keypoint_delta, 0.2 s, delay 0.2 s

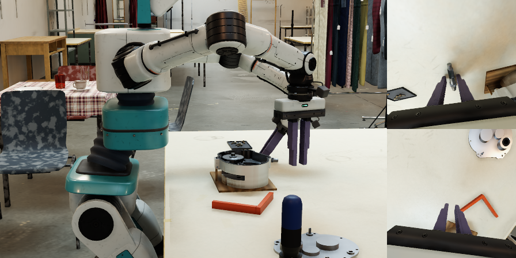R 277 400 1454, 0 100 -1, -93 -1 -37, 20. L 232 500 1862, -55 84 4, -7 0 -100, 32. Base. Camera 519, 0 21 98, 100 1 0

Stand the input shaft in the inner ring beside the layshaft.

R500500500 L500501500501499513500499489 B500500500
